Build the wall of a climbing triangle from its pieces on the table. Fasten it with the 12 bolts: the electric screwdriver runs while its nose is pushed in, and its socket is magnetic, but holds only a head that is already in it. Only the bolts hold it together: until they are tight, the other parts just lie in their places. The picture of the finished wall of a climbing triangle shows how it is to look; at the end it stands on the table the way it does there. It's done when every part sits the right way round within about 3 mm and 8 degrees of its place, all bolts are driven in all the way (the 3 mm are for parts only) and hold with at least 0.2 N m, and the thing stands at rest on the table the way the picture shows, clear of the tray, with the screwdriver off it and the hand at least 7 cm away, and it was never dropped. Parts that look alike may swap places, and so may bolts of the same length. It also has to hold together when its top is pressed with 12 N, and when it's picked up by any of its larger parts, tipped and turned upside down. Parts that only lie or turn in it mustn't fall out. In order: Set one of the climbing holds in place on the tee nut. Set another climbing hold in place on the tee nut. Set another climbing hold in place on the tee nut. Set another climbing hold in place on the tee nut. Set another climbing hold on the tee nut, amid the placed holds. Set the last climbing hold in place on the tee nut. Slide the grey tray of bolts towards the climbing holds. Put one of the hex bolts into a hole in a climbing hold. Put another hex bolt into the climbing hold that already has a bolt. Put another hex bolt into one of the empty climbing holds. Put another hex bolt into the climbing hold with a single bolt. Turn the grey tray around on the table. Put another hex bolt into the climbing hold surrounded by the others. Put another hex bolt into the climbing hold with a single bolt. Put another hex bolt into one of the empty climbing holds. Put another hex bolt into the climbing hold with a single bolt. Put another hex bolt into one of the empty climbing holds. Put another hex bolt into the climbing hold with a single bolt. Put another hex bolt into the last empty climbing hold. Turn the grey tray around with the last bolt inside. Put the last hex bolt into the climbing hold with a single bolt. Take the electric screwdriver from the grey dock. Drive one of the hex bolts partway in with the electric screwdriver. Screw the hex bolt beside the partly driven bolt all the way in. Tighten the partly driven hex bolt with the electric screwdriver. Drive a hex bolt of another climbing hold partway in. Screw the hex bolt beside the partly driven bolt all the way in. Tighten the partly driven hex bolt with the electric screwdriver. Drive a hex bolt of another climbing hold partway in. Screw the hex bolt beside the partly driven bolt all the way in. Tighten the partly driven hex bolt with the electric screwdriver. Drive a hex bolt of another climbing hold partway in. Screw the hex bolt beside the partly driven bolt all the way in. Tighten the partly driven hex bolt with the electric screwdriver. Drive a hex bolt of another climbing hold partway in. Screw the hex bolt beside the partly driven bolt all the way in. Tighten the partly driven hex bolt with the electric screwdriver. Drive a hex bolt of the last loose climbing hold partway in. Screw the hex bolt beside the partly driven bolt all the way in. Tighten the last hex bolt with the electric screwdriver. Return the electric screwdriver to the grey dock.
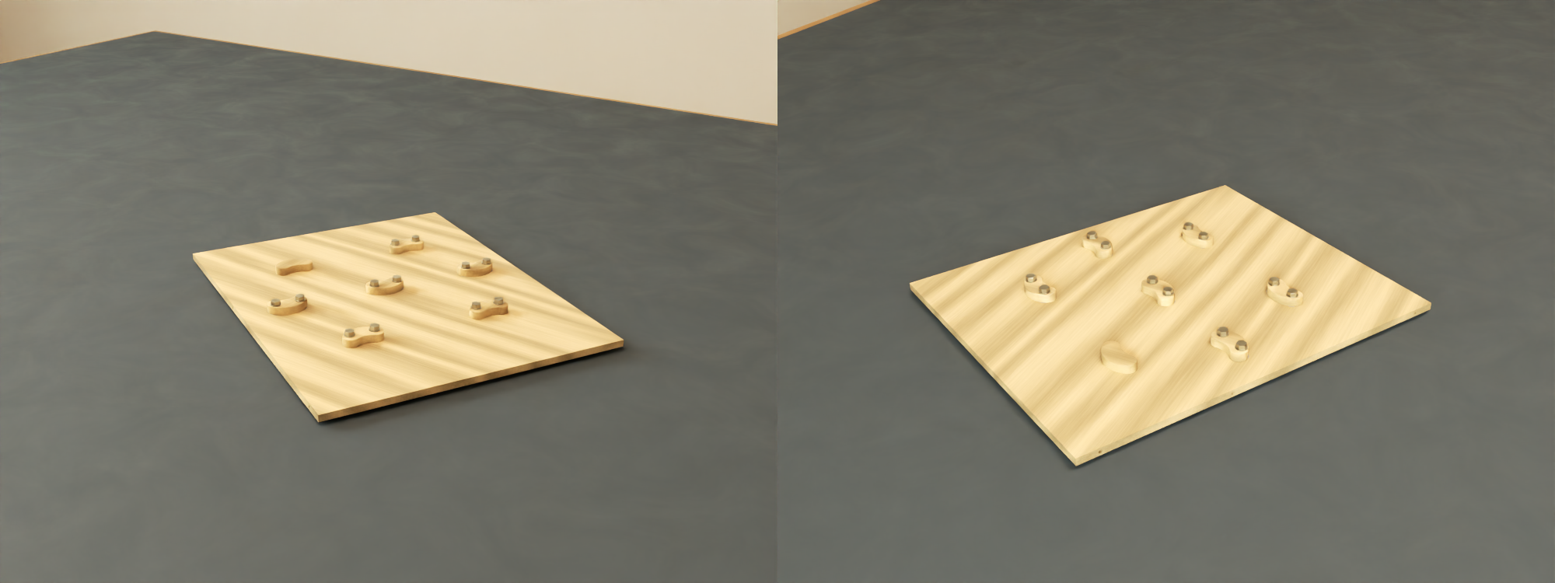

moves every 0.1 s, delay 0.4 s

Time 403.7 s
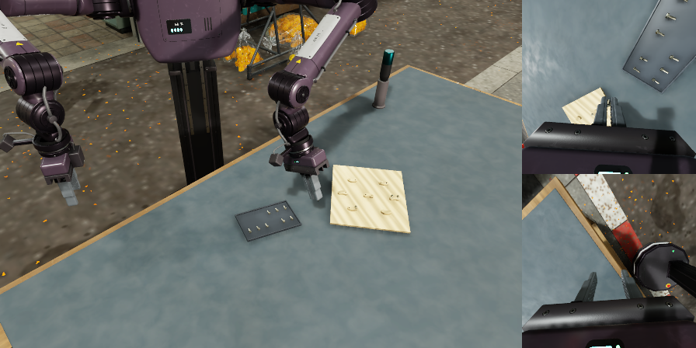C540 R392660422500600500477500597044e347569476 L535681442532592476440539570006e554576505

L520505504513512499500
L514510503509508499500
L507512502505504500500
L503511502502502500500
L501506501
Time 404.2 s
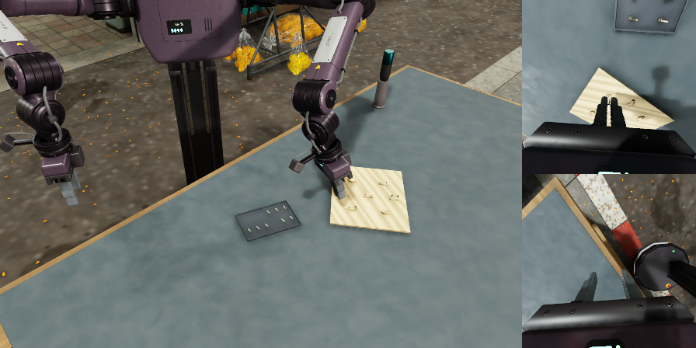C540 R393660422500600500477500597044e347569476 L550681444531595500469511594006e552576503

L500501501
hold
hold
hold
hold
